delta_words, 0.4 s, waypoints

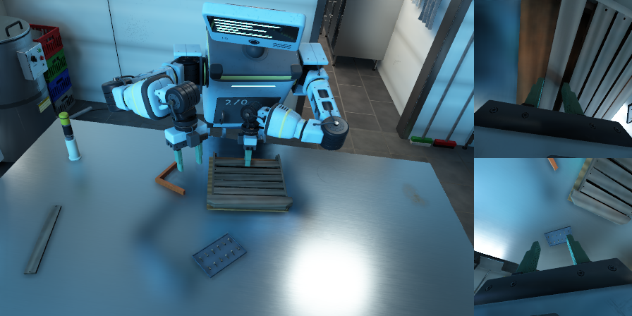R -91 669 796, 9 99 -11, 80 0 60, 52. L 107 891 1096, 1 98 -21, 3 -21 -98, 36. Base. Camera 937, 5 63 78, 100 -7 0

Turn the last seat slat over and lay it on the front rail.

R right 0 L right 1 up 1 near 9 tipaway 0 B500500500
